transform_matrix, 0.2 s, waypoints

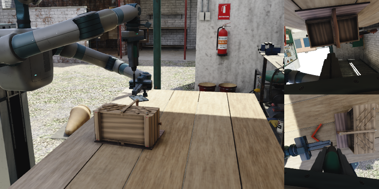R 579 117 1090, 0 0 -100, -34 -94 0, 32. L 575 135 936, 0 -100 -7, 100 0 0, 2. Base. Camera 962 -1292 1329, -23 94 -26, 97 23 -2
right matrix: 0.939 -0.345 0.002 0.579 -0.345 -0.939 -0.002 0.117 0.002 0.001 -1.000 1.090; gripper: 0.032
left matrix: -0.001 1.000 0.001 0.575 0.074 0.001 -0.997 0.135 -0.997 -0.001 -0.074 0.936; gripper: 0.002
base: 0.000 0.000 0.000

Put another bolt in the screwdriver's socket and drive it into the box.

right matrix: 0.935 -0.354 0.003 0.575 -0.354 -0.935 -0.002 0.125 0.004 0.000 -1.000 1.081; gripper: 0.023
left matrix: 0.003 1.000 -0.003 0.575 0.072 -0.004 -0.997 0.134 -0.997 0.003 -0.072 0.936; gripper: 0.000
